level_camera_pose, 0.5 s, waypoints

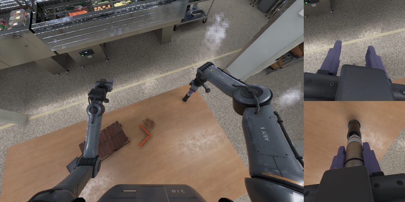R 331 758 398, -2 100 1, 60 0 80, 34. L -316 618 406, -11 56 82, 98 17 1, 50. Base. Head 0 68. Camera 947, 0 93 38, 100 0 0
R583690350498600501560500580034 L421654351489556582598517501050 B500500500 E500500

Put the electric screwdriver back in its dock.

R583692350499600500560501580000 L421655352
